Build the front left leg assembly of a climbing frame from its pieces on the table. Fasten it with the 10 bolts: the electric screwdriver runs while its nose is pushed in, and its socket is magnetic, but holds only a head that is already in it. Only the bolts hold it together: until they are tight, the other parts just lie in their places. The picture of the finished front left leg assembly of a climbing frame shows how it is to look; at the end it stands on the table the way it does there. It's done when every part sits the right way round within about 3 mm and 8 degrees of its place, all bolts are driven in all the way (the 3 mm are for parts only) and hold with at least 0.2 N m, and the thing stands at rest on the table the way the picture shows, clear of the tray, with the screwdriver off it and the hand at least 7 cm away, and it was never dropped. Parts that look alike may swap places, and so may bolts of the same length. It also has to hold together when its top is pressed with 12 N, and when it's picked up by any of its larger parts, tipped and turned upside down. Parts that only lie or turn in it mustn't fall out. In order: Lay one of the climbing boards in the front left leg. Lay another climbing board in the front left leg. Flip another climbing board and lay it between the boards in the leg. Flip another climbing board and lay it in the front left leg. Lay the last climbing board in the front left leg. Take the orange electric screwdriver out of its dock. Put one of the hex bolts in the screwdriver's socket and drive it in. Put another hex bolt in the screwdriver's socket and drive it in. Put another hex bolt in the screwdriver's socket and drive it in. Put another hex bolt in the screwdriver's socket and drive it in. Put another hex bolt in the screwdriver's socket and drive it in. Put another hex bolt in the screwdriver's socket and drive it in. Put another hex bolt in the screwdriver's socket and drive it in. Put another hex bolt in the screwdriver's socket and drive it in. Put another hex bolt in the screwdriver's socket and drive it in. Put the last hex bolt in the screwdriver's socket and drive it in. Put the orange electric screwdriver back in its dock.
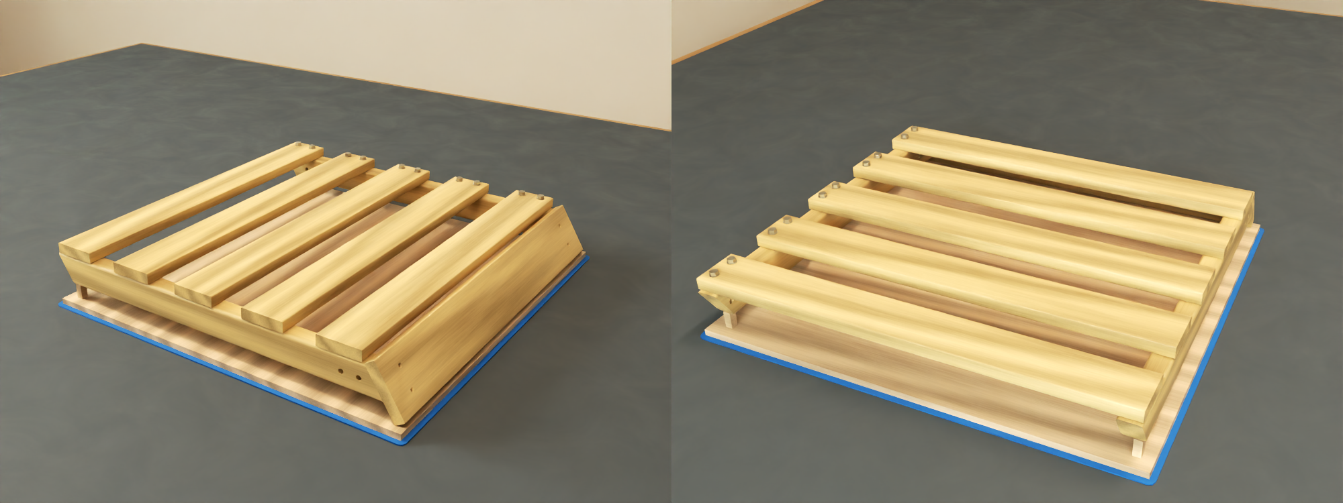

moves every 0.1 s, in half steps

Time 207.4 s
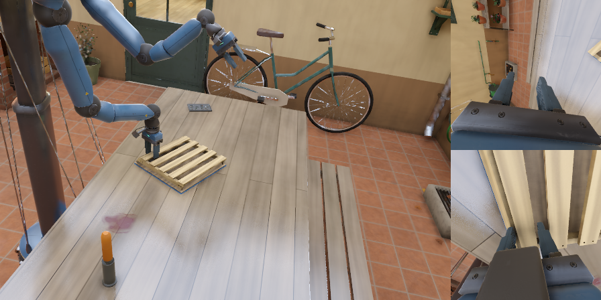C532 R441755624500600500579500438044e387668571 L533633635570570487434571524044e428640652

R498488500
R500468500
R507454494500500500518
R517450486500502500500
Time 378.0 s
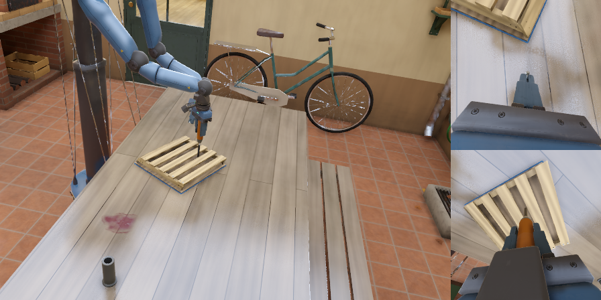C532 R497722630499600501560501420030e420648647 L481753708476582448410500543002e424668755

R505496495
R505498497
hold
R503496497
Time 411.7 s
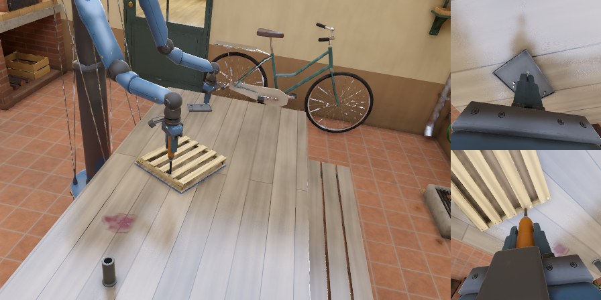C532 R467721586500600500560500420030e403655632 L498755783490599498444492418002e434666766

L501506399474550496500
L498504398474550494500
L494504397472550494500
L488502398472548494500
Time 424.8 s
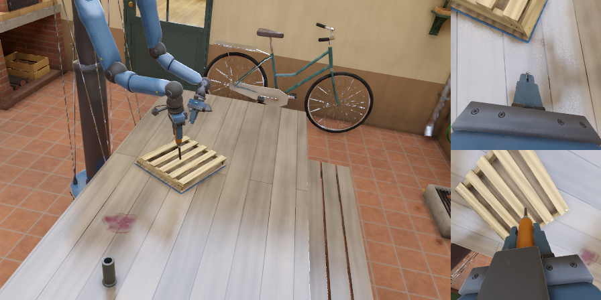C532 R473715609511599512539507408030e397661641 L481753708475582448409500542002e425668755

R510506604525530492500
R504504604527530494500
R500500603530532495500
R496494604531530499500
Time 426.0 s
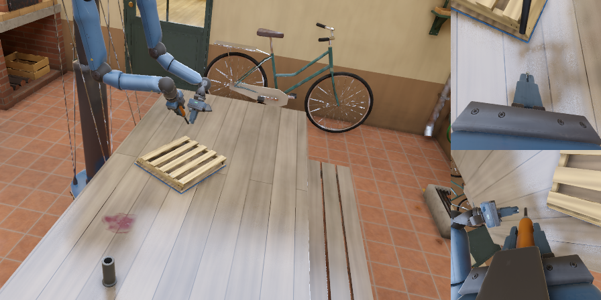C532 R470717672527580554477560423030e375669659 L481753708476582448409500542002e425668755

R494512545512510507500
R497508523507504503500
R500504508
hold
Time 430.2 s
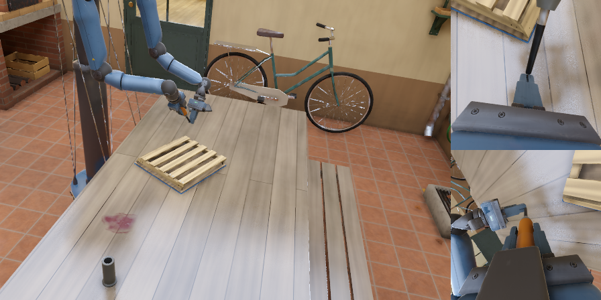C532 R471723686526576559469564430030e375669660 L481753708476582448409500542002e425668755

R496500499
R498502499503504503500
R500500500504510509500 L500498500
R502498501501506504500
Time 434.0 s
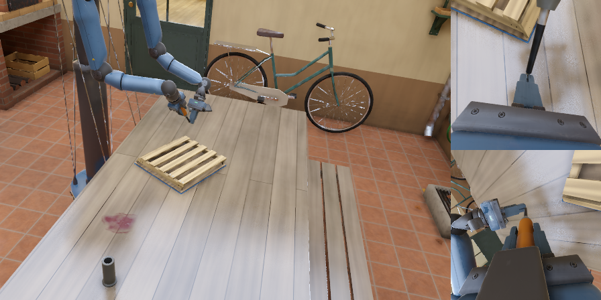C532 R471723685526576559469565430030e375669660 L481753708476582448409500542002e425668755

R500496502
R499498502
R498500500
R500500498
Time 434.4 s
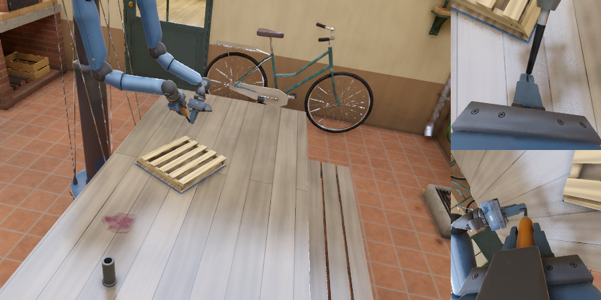C532 R471723686526576559469565430030e375669660 L481753708476582448409500542002e425668755

R500500498
R502498500
hold
R500496502
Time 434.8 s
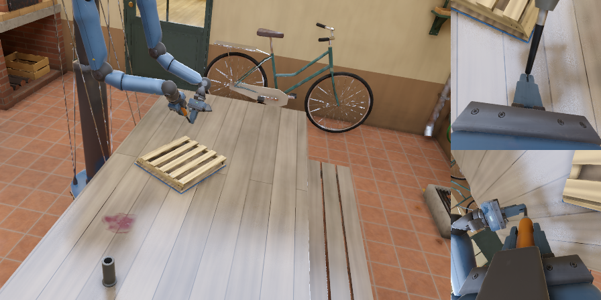C532 R471723685526576559469565430030e376669660 L481753708476582448409500542002e425668755

R497496503
R496498501
R496502499502502500500
R498500499503508505500
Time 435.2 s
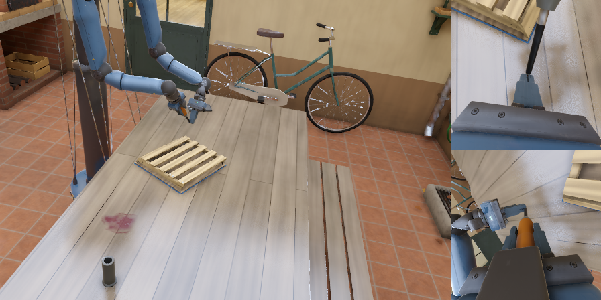C532 R471723686527576559469565430030e375669660 L481753708475582448409500542002e425668755

R500500500504510509500
R500498502497494497500
R499500502492478485500
R499500502496488493500
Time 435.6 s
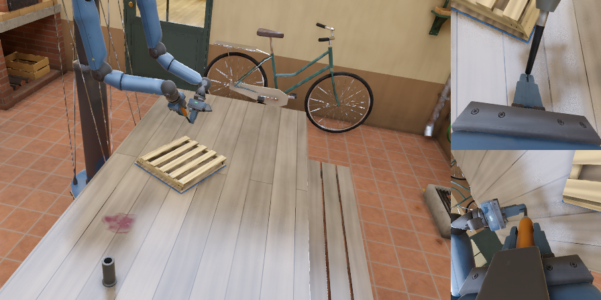C532 R471723686527576559473565429030e375669660 L481753708475582448409500542002e425668755

R498498500503506505500
hold
hold
R500498500500500502500
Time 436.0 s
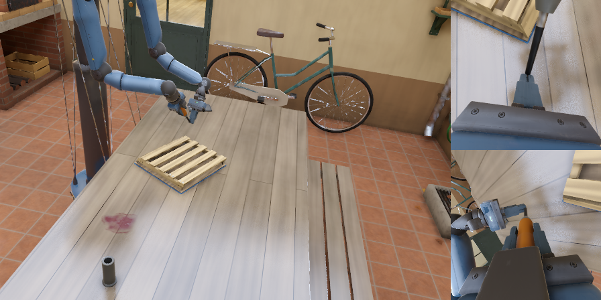C532 R471723686527576559470565430030e375669660 L481752708475582448409500542002e425668755

hold
hold
hold
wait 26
L500500500500500500515
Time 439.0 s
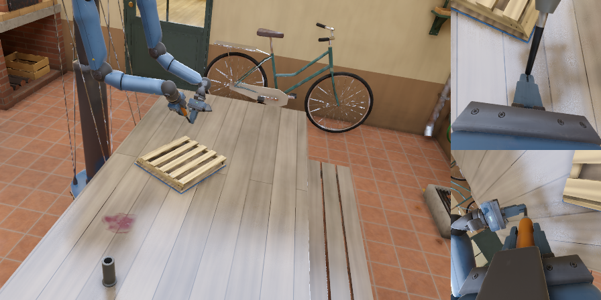C532 R471723686527576559469565430030e375669660 L481753708475582448409500542002e425668755

L500500500500500500507
hold
hold
L499498506500502498500
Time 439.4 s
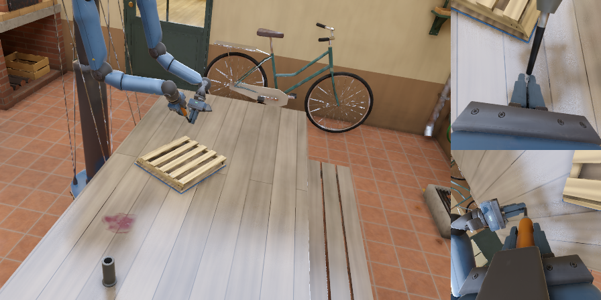C532 R471723686526576559469565430030e376669660 L481753708475582448410500543007e425668755

L507492521500504492500
R497492495 L514492542500510484500
R494478483500498498500 L521500569504522472500
R494466466495494495500 L525510589508530463500
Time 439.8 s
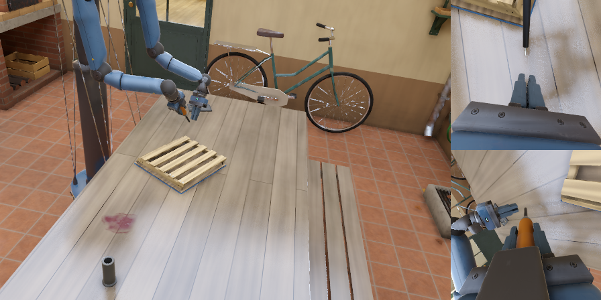C532 R470720683526576559471564429030e375669660 L485752720483586452416513553007e422669757

R502458440485486489500 L523514597509534461500
R509454418478480485500 L518514601513538460500
R511456407475476483500 L514512602515540461500
R506460404474472484500 L508510603518540465500
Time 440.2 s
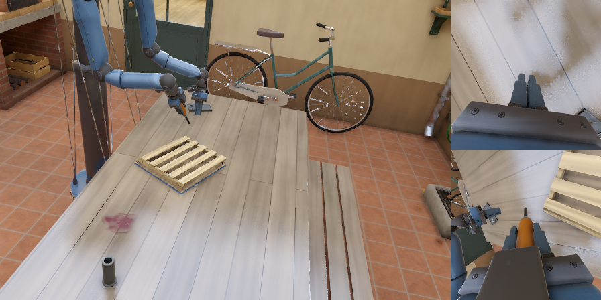C532 R472711665527582550490554417030e377669657 L489755742497593463441528576007e415670760

R501462401470472487500 L500506605521540468500
R499470400469474489500 L494502606524542472500
R499488400470472493500 L488500606527544475500
R496506398468470495500 L484498605530544479500
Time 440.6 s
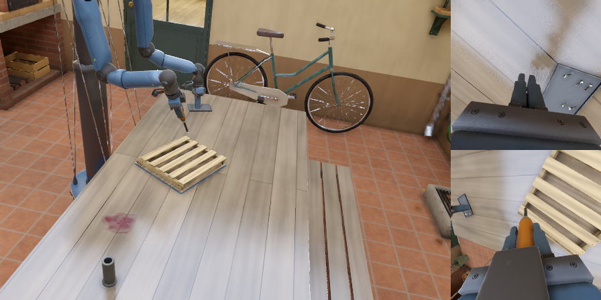C532 R472707644524590536512534407030e383667653 L487755765508598479474522594007e409670760

R494512397467470500500 L477496602531544482500
R490512396467470502500 L473496595530542487500
R483510395470468505500 L474502580525536492500
R477506394471468507500 L477510559519526495500
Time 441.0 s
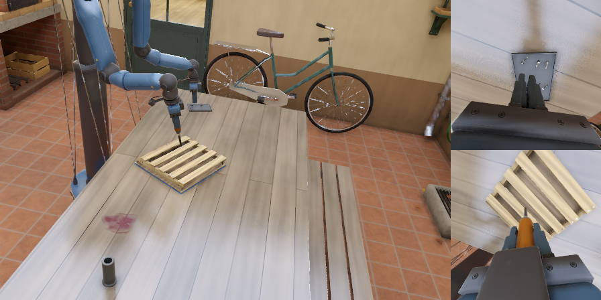C532 R469710621515597519534513407030e388665648 L482755783513599495504504600007e403670758

R473502395474468510500 L486520534514516497500
R468500401476466512500 L492524516508508500500
R468496407478468513500
R469498421483474514500
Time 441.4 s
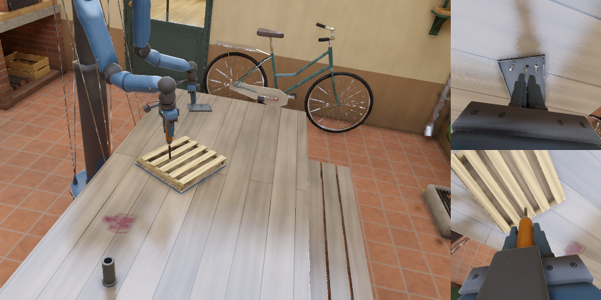C532 R462711600504600504554502416030e392662641 L480758786513599500509499600007e403670758

R476504444488480511500 L500500500
R484510469493488506500
R491506488
hold
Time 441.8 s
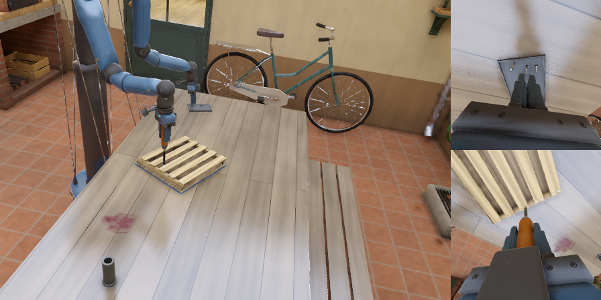C532 R459712594500600501560501420030e393661639 L480758786513599500509499600007e403670758

hold
hold
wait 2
R500498500
hold
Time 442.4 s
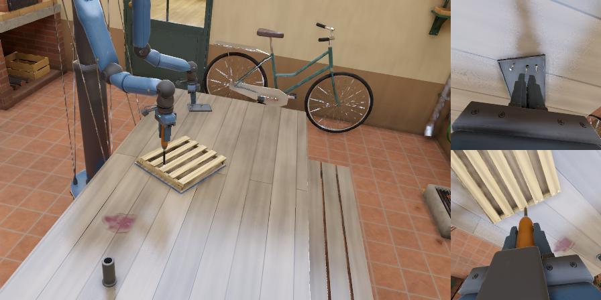C532 R459713594500600500560501420030e393661639 L480758786513599500509499600007e403670758

hold
hold
hold
hold
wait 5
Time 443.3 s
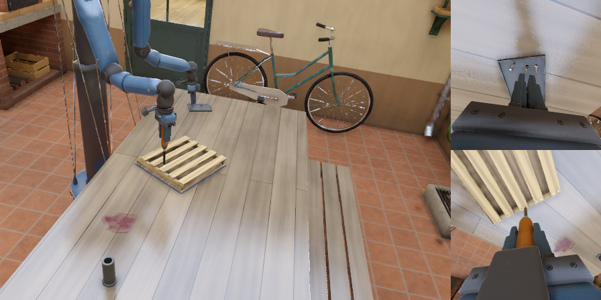C532 R459712594500600500560501420030e393661639 L480758786513599500509499600007e403670758

hold
hold
hold
hold
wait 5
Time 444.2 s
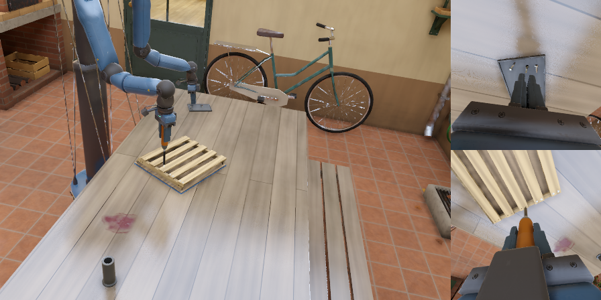C532 R459712594500600500560501420030e393661639 L480758786513599500509499600007e403670758

hold
hold
hold
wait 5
R500502500 L500504500
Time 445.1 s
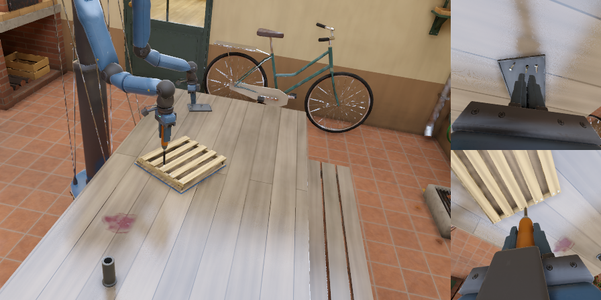C532 R459713594500600500560501420030e393661639 L480758786513599500509499600007e403670758

R498510499 L502516500500496500500
R495514497 L502524500
R498512499 L502526501500498500500
R500506500 L500522500
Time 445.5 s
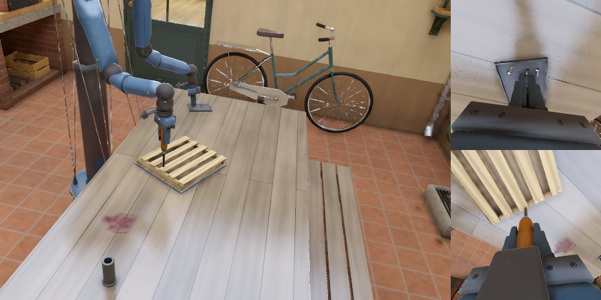C532 R459716593500600501560501420030e393661639 L481764786513599500507499600007e405670759

R500502500 L500516500
L500510500
hold
R499498502 L500502500
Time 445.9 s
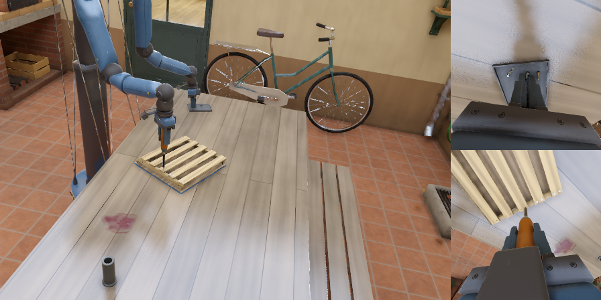C532 R459716593500600500560501420030e393661639 L481765786513599500507499600007e406670759

R499500502
hold
hold
R502500500
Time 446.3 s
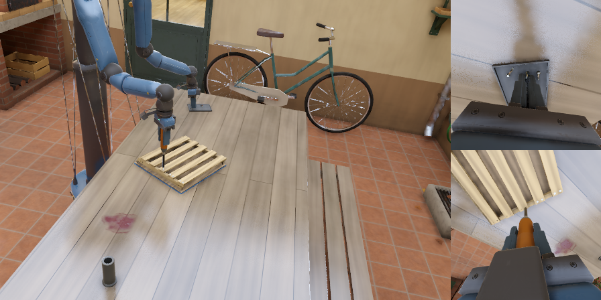C532 R458717593500600500560501420030e393662639 L481765786513599500507499600007e406670760

R502502500
R500502500
hold
hold
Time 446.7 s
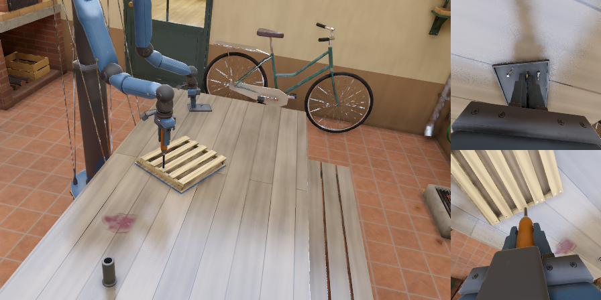C532 R459717593500600501560501420030e393662639 L481765786513599500507499600007e406670760

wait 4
L500502500500500498493
R500500500
R500502500
R500502500
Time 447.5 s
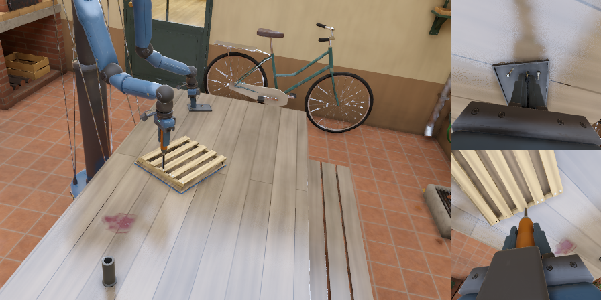C532 R459718593500600501560501420030e393662639 L481765786513599500507499600007e406670759

R502502500
hold
R500500502498500500500
hold
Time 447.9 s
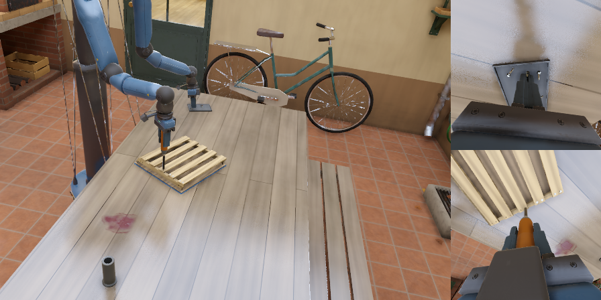C532 R459719593500600500560500420030e393661639 L481765786513599500507499600002e406670759

hold
R500498500
R500500500
R500502500
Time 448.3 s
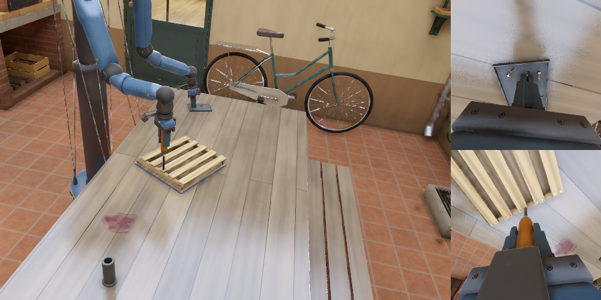C532 R459719593500600500560500420030e393662639 L481765786513599500507499600002e406670759

R500504502
R499508502
R498512500
R498512500
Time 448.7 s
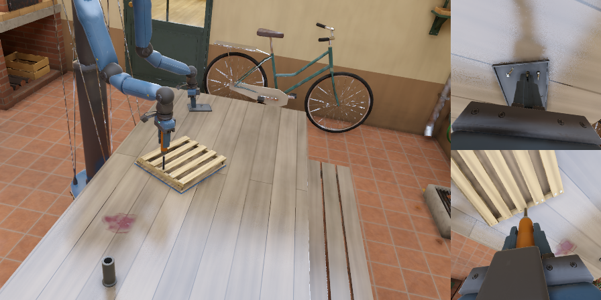C532 R459720593500600500560500420030e393662639 L481765786514599500507499600002e406670759

R500510500
R500510500
hold
hold
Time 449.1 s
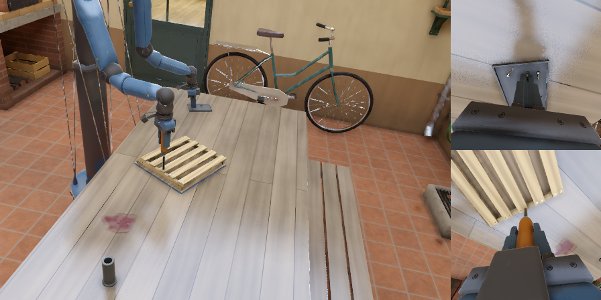C532 R459720593500600500560500420030e393661639 L481765786514599500507499600002e406670759

hold
hold
hold
hold
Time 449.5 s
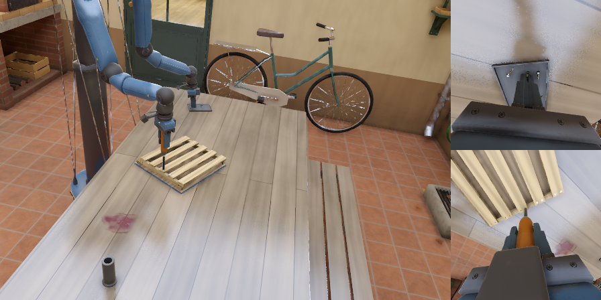C532 R459720593500600500560500420030e393661639 L481765786514599500507499600002e406670759

hold
hold
hold
hold
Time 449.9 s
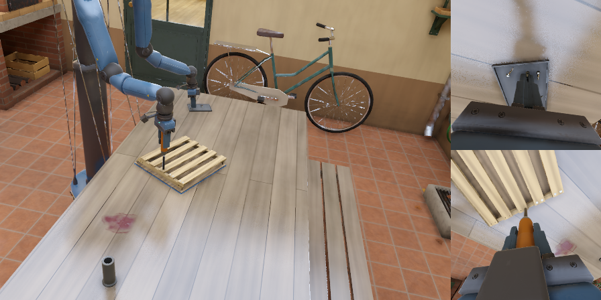C532 R459720593500600500560500420030e393661639 L481765786514599500507499600002e406670759

hold
hold
hold
hold
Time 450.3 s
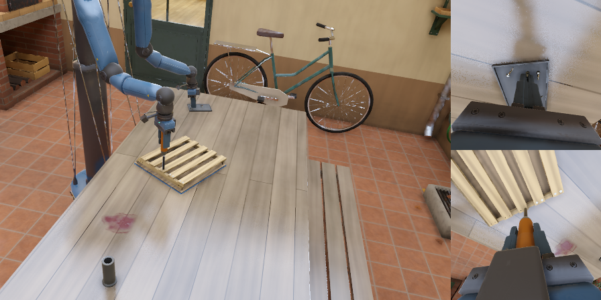C532 R459720593500600499560500420030e393661639 L481765786514599500507499600002e406670759

hold
hold
hold
R499506502
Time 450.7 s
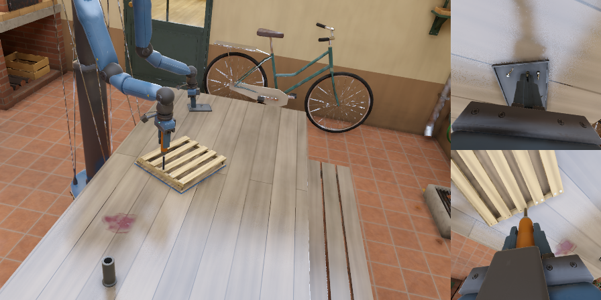C532 R459720593500600499560500420030e393661639 L481765786514599500507499600002e406670759

R499500504
R499496506
R501494504
R500494502
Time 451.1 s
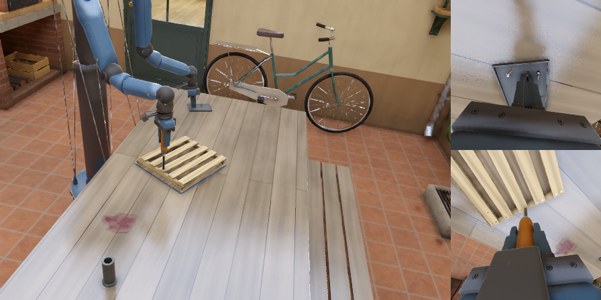C532 R459719594499600500560500420030e393662639 L481765786513599500507499600002e406670759

R500492500
L498502500
R500498502
hold
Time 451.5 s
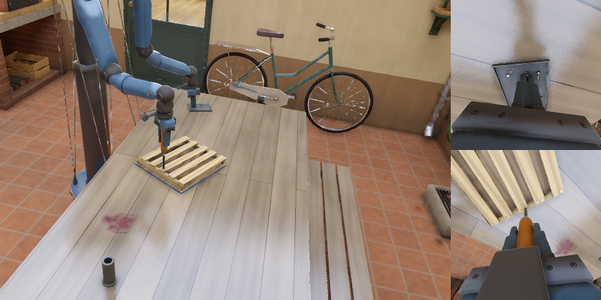C532 R459719594499600500560500420030e393662639 L481765786514599500507499600002e406670759

R500500500
R500502500
R500504500
R500506500
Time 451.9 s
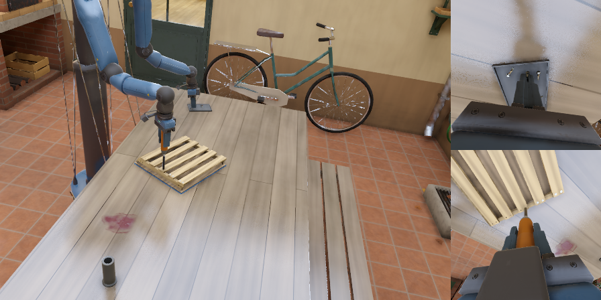C532 R459719593499600500560500420030e393662639 L481765786514599500507499600002e406670759

R498510500
R498512500
R500512502
R500512502
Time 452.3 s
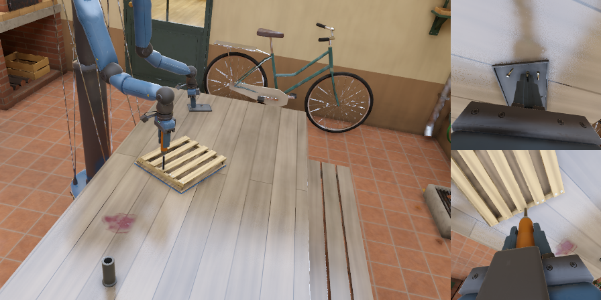C532 R459720594499600500560500420030e393662639 L481765786514599500507499600002e406670759

hold
R500508500
hold
hold
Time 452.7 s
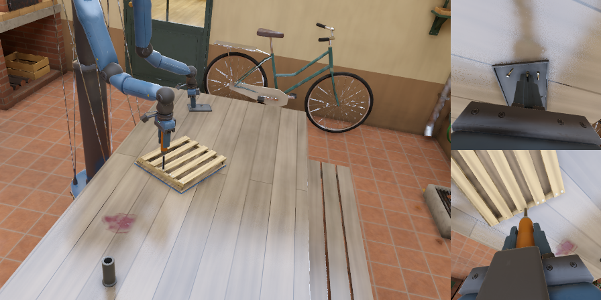C532 R459720594499600500560500420030e393661639 L481765786514599500507499600002e406670759

hold
hold
hold
hold
